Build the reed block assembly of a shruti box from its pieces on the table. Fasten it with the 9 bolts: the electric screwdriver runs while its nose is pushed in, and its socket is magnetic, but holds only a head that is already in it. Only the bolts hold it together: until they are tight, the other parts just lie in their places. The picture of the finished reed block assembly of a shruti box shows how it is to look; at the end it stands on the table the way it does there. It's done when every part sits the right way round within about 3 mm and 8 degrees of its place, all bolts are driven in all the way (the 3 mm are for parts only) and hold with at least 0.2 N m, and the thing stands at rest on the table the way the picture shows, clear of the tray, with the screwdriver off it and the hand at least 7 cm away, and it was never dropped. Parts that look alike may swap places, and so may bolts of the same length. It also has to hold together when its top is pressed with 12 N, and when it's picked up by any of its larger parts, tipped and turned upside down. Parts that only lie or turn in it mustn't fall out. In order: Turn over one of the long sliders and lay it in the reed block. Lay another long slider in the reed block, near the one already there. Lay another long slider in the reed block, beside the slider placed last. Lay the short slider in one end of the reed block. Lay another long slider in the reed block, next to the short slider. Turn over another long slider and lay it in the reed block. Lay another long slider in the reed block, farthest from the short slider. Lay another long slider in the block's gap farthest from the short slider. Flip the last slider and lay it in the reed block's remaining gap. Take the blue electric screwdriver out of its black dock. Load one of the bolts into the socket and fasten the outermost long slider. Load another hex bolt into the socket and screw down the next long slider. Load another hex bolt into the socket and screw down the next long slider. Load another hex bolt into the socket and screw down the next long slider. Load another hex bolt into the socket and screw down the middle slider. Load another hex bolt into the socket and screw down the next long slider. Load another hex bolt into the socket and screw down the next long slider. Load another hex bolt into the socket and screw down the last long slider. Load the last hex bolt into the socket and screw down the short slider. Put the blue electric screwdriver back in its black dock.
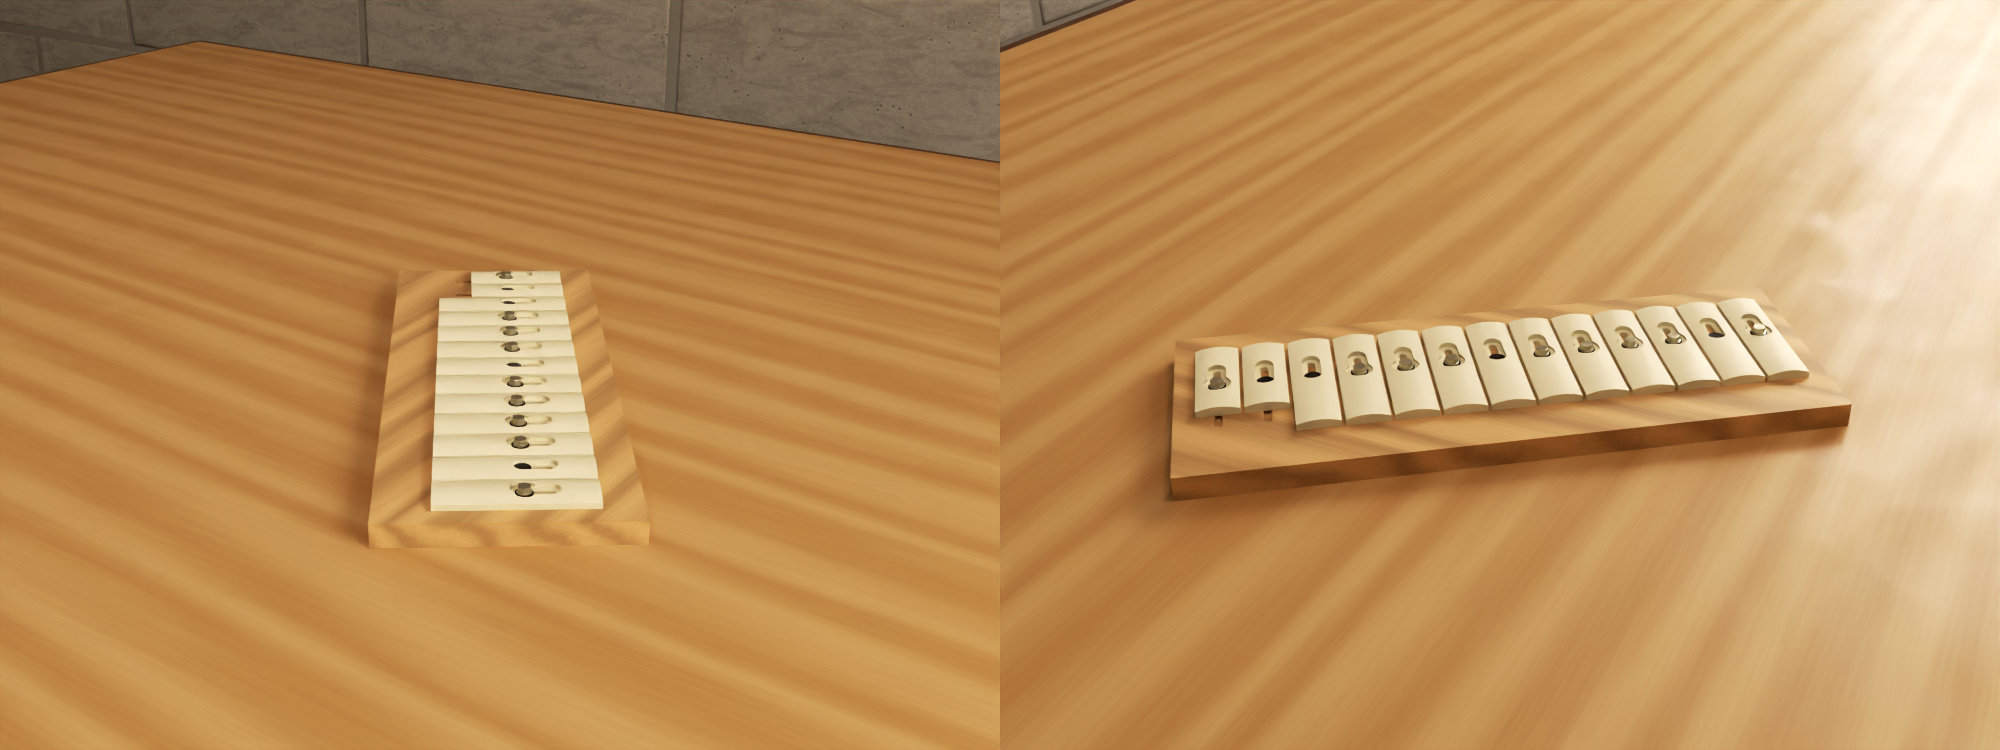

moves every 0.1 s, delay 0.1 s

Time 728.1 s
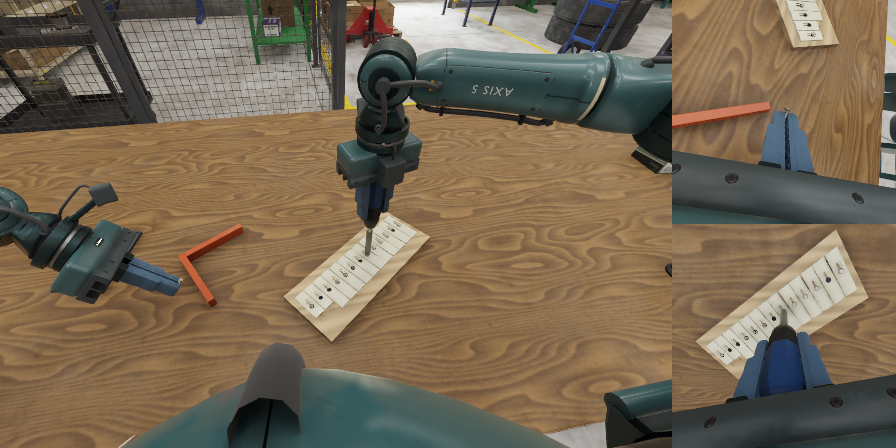C546 R517585340501600500591499541029e588530317 L443597311573568502519481404002e370549243

L517495494516514491500
L511498497510509495500
L505499499505504498500
L502499500
hold
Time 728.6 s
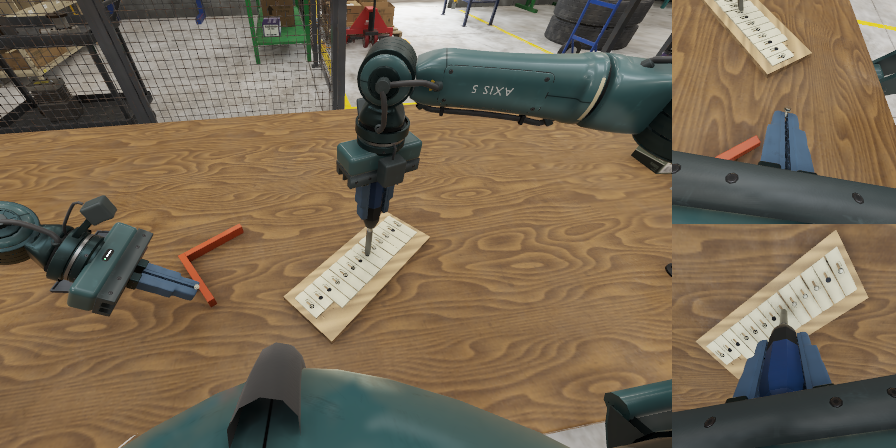C546 R517585340501600500591499541029e588530317 L450595308580560502501501400002e370551242

hold
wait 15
R500503500
R500504500
R500505500
hold
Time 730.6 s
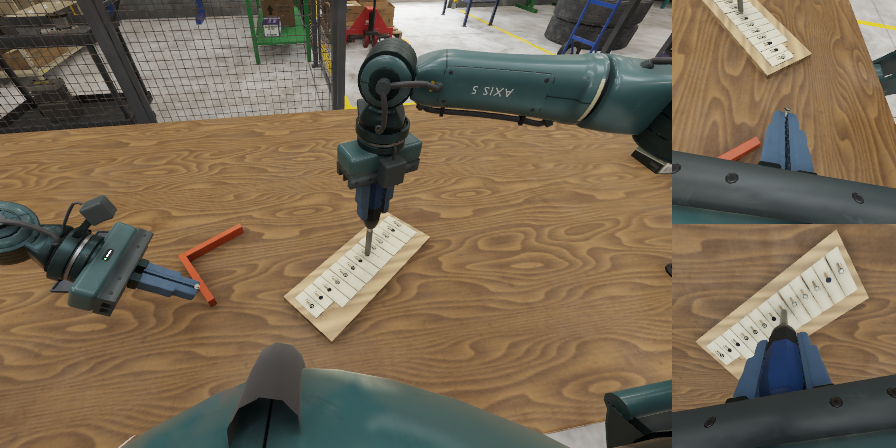C546 R517585340501600500591499541029e588530317 L450595309580560502501501400002e370551243

R500504500
R500504500
hold
R500504500
hold
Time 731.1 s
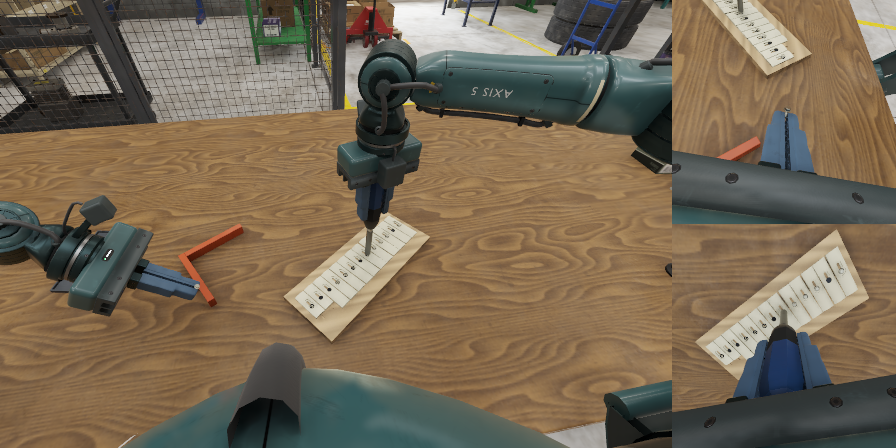C546 R517586340501600500591500541029e588530317 L450595309580560502501501400002e370551243

hold
R500504499
hold
hold
R500504500
